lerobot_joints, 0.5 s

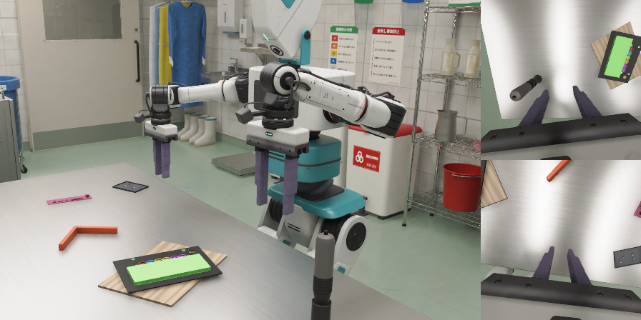R joints 72 59 -68 118 85 -100 57, 401 -260 898, 0 0 -100, 0 -100 0, 34. L joints 98 53 -77 66 86 -109 19, 533 430 1024, 0 0 -100, 10 -99 0, 62. Torso joints 328. Base. Camera 1228 1176 1400, -60 -75 -27, -78 62 1
{"right_j1.pos": 72.0, "right_j2.pos": 58.6, "right_j3.pos": -67.8, "right_j4.pos": 117.6, "right_j5.pos": 84.6, "right_j6.pos": -100.2, "right_j7.pos": 56.6, "right_grip.pos": 26, "left_j1.pos": 97.6, "left_j2.pos": 52.6, "left_j3.pos": -76.8, "left_j4.pos": 65.6, "left_j5.pos": 86.4, "left_j6.pos": -109.2, "left_j7.pos": 18.9, "left_grip.pos": 48, "t1.pos": 328.2, "forward.pos": 0.0, "left.pos": 0.0, "turn_left.pos": 0.0}

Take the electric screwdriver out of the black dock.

{"right_j1.pos": 71.1, "right_j2.pos": 58.7, "right_j3.pos": -68.3, "right_j4.pos": 117.7, "right_j5.pos": 83.6, "right_j6.pos": -99.2, "right_j7.pos": 56.5, "right_grip.pos": 26, "left_j1.pos": 100.7, "left_j2.pos": 52.6, "left_j3.pos": -77.6, "left_j4.pos": 45.0, "left_j5.pos": 79.5, "left_j6.pos": -109.3, "left_j7.pos": -16.3, "left_grip.pos": 48, "t1.pos": 336.4, "forward.pos": 0.0, "left.pos": 0.0, "turn_left.pos": 0.0}
